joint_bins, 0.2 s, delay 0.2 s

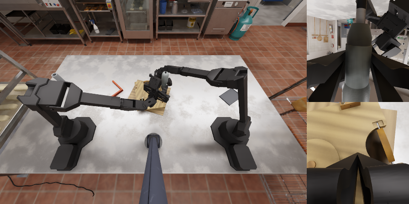R joints 49 37 75 31 43 -56, 401 29 809, 4 58 -82, 100 -7 0, 0. L joints 81 22 99 -105 47 -58, 292 -65 953, 81 -56 -18, 57 82 0, 29. Head 0 60. Camera -93 0 1412, 50 0 -87, 0 -100 0

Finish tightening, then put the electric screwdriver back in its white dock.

128 128 128 128 128 128 0 128 128 129 126 128 130 74 128 128
